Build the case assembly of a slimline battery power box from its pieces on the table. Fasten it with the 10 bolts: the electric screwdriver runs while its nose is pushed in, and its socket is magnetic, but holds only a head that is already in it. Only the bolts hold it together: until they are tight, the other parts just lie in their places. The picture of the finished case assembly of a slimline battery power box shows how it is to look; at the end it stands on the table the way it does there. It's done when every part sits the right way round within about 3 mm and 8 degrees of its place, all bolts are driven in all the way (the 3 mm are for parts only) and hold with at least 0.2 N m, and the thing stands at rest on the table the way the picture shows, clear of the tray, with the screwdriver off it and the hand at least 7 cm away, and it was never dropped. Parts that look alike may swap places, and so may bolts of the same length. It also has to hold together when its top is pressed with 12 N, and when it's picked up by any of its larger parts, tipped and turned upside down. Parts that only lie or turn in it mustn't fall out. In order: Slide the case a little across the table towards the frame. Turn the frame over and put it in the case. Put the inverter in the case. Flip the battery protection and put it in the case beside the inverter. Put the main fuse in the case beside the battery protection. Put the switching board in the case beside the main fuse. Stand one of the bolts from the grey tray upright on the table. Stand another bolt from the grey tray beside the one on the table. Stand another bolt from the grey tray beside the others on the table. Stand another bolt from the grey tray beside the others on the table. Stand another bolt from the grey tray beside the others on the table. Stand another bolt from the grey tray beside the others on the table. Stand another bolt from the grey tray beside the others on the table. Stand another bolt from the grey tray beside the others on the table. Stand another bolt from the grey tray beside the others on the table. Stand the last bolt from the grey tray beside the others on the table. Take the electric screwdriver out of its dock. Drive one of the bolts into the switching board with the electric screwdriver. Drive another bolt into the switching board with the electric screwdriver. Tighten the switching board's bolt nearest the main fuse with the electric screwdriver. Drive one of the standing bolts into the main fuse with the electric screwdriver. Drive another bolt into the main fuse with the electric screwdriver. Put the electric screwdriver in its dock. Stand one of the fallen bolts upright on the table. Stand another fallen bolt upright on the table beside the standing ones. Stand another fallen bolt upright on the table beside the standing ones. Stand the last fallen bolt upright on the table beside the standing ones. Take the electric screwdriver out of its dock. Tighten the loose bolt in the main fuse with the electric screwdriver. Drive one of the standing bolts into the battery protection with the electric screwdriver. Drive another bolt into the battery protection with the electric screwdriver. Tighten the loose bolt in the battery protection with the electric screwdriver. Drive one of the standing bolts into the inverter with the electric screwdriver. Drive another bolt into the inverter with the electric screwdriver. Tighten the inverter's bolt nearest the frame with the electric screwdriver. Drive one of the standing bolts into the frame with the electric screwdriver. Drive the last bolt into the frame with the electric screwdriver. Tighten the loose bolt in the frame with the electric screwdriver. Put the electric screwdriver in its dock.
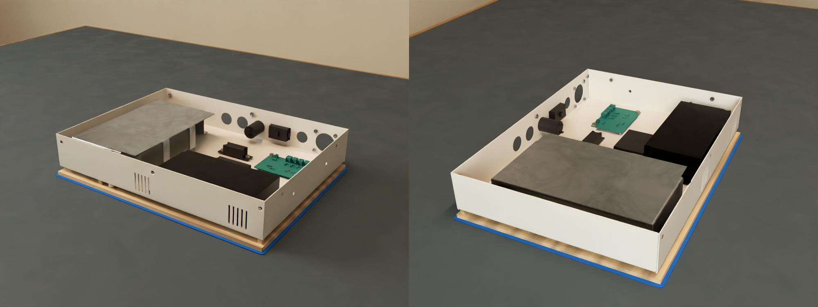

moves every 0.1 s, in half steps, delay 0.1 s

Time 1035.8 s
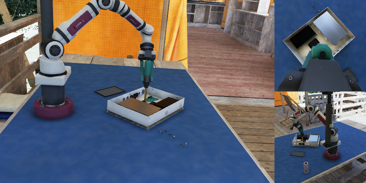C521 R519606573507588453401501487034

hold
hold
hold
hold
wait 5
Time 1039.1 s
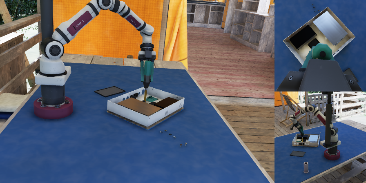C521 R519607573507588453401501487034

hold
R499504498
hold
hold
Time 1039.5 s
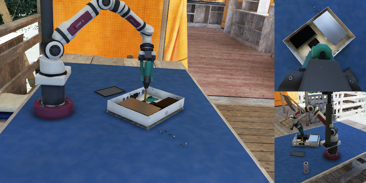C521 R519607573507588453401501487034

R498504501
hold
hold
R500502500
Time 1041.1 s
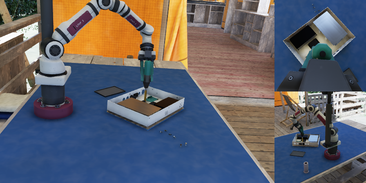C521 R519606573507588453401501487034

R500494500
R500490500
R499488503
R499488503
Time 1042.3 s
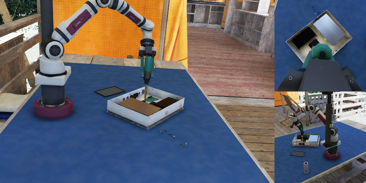C521 R519601573507588453401501487034

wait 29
R500496500
R500492500
R498488496500496500500
R495486491503486501500
R493486486503472501500
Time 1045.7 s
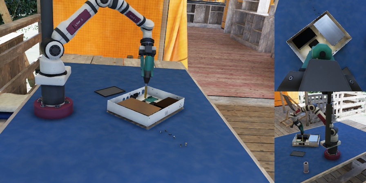C521 R519600573508588454401501485034

R490490480503460501500
R488492477503452501500
R484492479500450500500
R484492482497452499500
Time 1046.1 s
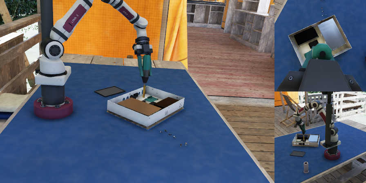C521 R517598569520589460409501458034

R485494485496458500500
R488502490496470500500
R494514497498486501500
R498516501
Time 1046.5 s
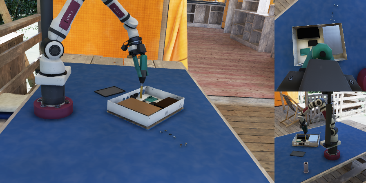C521 R514598565532588466427501432034

R501508502500500500500
hold
hold
hold
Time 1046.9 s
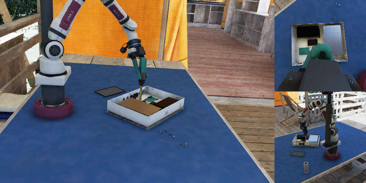C521 R514601565533588466428500431034

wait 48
R498502501
R499510503
R499514503
R501514502
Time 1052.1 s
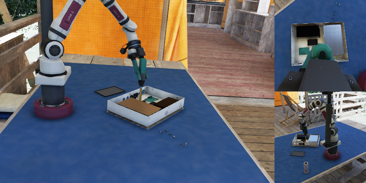C521 R514602565533588466428500431034

R500510500
R500506500
hold
R500504500
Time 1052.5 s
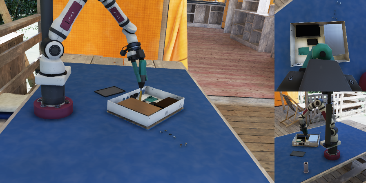C521 R514604566533588466428500431034

R499506498
R499508498
hold
R500506500
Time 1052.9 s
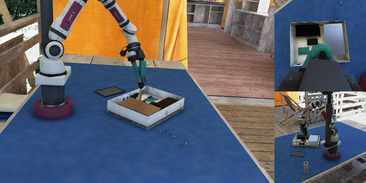C521 R514605565533588466428500431034

hold
hold
hold
hold
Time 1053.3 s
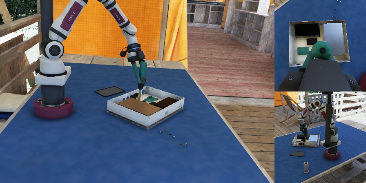C521 R514606565532589466428499431034

hold
hold
hold
hold
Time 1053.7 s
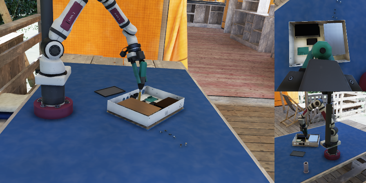C521 R514606565532589466428499431034

R503502501
R502504499
R500504500
R500504500
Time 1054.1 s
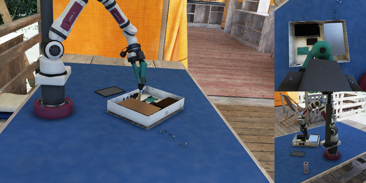C521 R514606565532588466428499431034

R502504499
R502504499
hold
hold
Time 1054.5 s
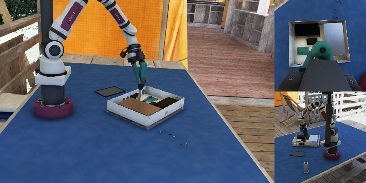C521 R514607565532588466428499431034

hold
hold
hold
hold
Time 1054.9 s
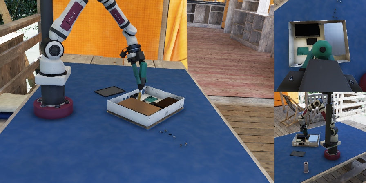C521 R514607565532588466428499431034

hold
hold
hold
hold
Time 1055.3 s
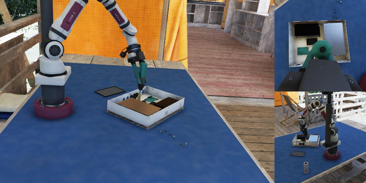C521 R514607565532588466428499431034

hold
hold
hold
hold
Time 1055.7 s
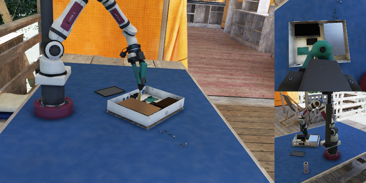C521 R514607565532588466428499431034

R502504499
hold
hold
hold
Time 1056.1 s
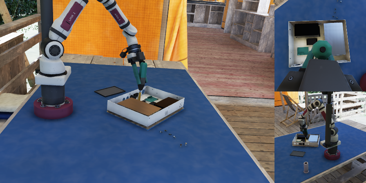C521 R514607565532589466428499431034

hold
hold
hold
hold
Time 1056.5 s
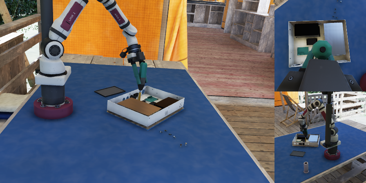C521 R514607565532589466428499431034

hold
hold
hold
hold
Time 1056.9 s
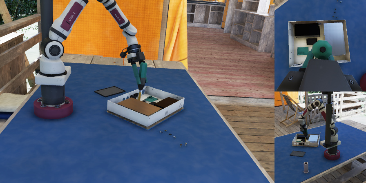C521 R514607565532589466428499431034

hold
hold
hold
hold
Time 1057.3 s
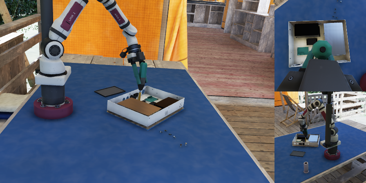C521 R514607565532589466428499431034

hold
hold
hold
R501504502
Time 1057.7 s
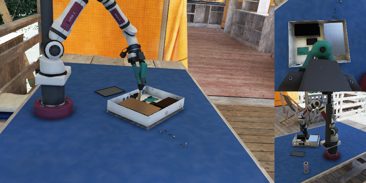C521 R514607565532589466428499431034

hold
hold
hold
hold
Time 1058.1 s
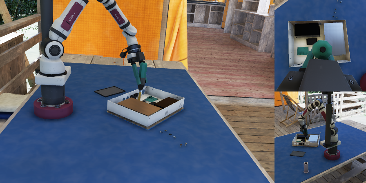C521 R514607565532588466428499431034

hold
hold
hold
hold
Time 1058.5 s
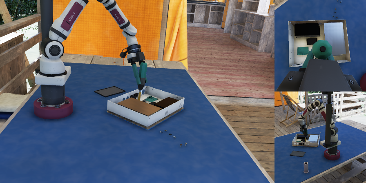C521 R514607566532589466428499431034

hold
hold
hold
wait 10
R502500499
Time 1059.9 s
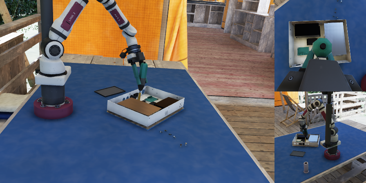C521 R514607566533588466428500431034

hold
hold
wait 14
R500502500
hold
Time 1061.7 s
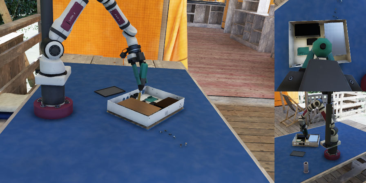C521 R514607565532588466428500431034

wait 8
R500500500
R500496500
R500492500
R500490500
R500492500
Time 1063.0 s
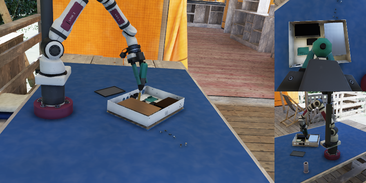C521 R514607565533588466428500431034

R500492500
R500492500
R500492500
R500492500
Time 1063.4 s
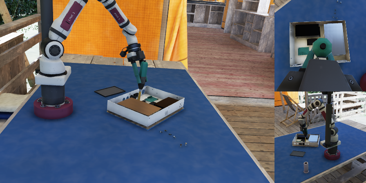C521 R514605565533588466428500431034

R500488500
R500484500
R501484502
R501486502
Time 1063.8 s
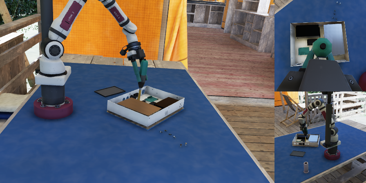C521 R514603565533588466428500431034

R500488500
R500492500
hold
hold
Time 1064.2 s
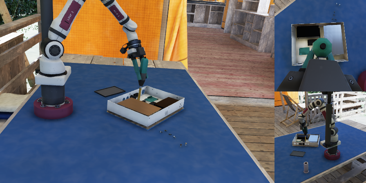C521 R514601565533588466428500431034

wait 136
R500496500
R500488500
R500480500
R499472498
R498466501
